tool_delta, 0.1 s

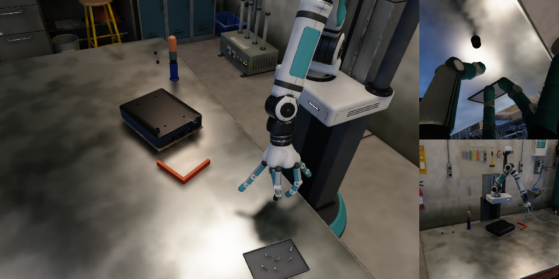R 226 701 593, 9 93 -36, 25 -37 -89, 28, tips 0 -22 147, 112 -36 129, 13 18 147, -13 18 147, -109 -35 132. Base. Camera 773, 2 65 76, 100 -2 0

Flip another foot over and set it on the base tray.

R501499500501500497501t500500500i500500500m500500500r501500499l496499496 B500500500
